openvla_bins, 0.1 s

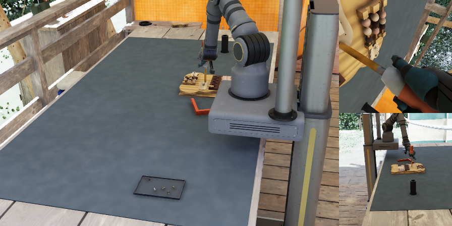R 197 -259 2017, 60 2 80, -78 -19 59, 0, tips 57 79 66, 17 26 67, 4 21 55. Base. Camera 831, -4 -89 -46

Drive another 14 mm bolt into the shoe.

128 128 128 128 128 128 0 128 128 128 128 128 128 128 128 128 128 128 128
